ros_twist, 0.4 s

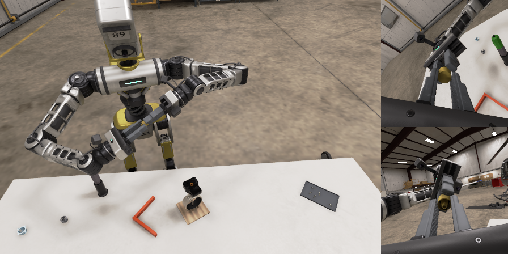R 430 -11 445, -25 91 33, 97 26 1, 21. L 424 14 454, 24 -91 -34, -57 15 -81, 21. Base. Camera 1045 -23 944, -72 22 -65, 31 95 -3

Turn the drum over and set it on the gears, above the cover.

right_twist: {linear: {x: 0.000, y: 0.000, z: 0.000}, angular: {x: 0.00, y: 0.00, z: 0.00}}
right_gripper: {position: 0.036}
left_twist: {linear: {x: 0.000, y: 0.000, z: 0.000}, angular: {x: 0.00, y: 0.00, z: 0.00}}
left_gripper: {position: 0.000}
cmd_vel: {linear: {x: 0.000, y: 0.000}, angular: {z: 0.000}}
